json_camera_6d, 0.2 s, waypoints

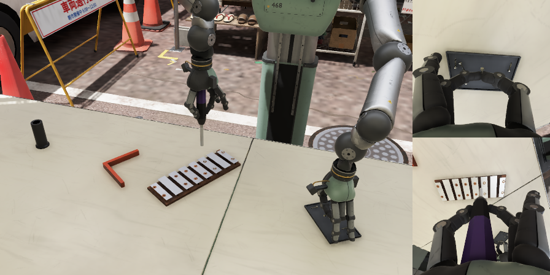R -13 -80 1179, 0 83 56, 76 -37 54, 22, tips 0 -22 144, 23 87 142, 0 18 145, -23 78 145. L 341 219 1077, -7 84 54, -26 -54 80, 0, tips 0 8 128, 23 -78 145, 0 -6 130, -23 -84 143. Base. Camera 808, 1 -83 -56
{"right": {"position": [-0.013, -0.080, 1.179], "rotation": [-0.654, -0.421, 0.628, 0.756, -0.366, 0.542], "gripper": 0.022, "thumb": [0.000, -0.022, 0.144], "index": [0.023, 0.087, 0.142], "middle": [0.000, 0.018, 0.145], "ring": [-0.023, 0.078, 0.145]}, "left": {"position": [0.341, 0.219, 1.077], "rotation": [-0.964, 0.086, -0.253, -0.259, -0.539, 0.801], "gripper": 0.000, "thumb": [0.000, 0.008, 0.128], "index": [0.023, -0.078, 0.145], "middle": [0.000, -0.006, 0.130], "ring": [-0.023, -0.084, 0.143]}, "base": [0.000, 0.000, 0.000]}

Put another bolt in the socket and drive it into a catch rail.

{"right": {"position": [-0.012, -0.081, 1.179], "rotation": [-0.655, -0.420, 0.628, 0.756, -0.366, 0.542], "gripper": 0.007, "thumb": [0.000, 0.000, 0.135], "index": [0.023, 0.089, 0.140], "middle": [0.000, -0.017, 0.124], "ring": [-0.023, 0.078, 0.145]}, "left": {"position": [0.341, 0.219, 1.077], "rotation": [-0.964, 0.092, -0.249, -0.259, -0.537, 0.803], "gripper": 0.000, "thumb": [0.000, 0.005, 0.127], "index": [0.023, -0.078, 0.145], "middle": [0.000, 0.000, 0.127], "ring": [-0.023, -0.088, 0.139]}, "base": [0.000, 0.000, 0.001]}
